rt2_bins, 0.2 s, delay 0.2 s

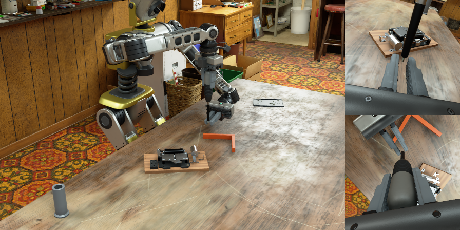R 450 -140 256, 1 2 -100, 95 -30 0, 32. L 450 -129 90, 0 -98 -22, -100 0 0, 13. Base. Camera 1278 -1694 853, -50 78 -38, 84 53 -2

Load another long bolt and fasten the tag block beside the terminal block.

0 128 128 128 128 128 128 255 128 140 129 130 132 129 224 128 128 128
